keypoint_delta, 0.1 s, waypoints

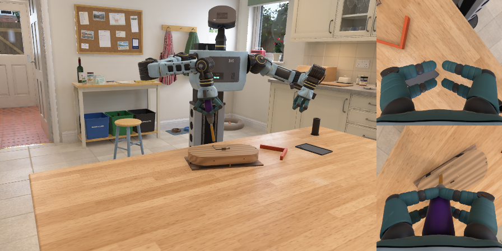R 101 275 1253, 14 99 -1, 95 -13 -28, 0, tips 19 -7 105, 19 6 104, -19 13 107, -19 -13 108. L 570 296 1496, -33 94 7, 20 0 98, 8, tips 19 12 109, 19 -12 109, -19 -12 109, -19 12 109. Base. Camera 1228, 1 25 97, 100 -2 0

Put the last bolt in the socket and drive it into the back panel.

R536472505464499496465505496t500504496i500492493m500485487r500516487 L500500501501501504499501495t500500500i500500500m500500500r500500500 B500500500
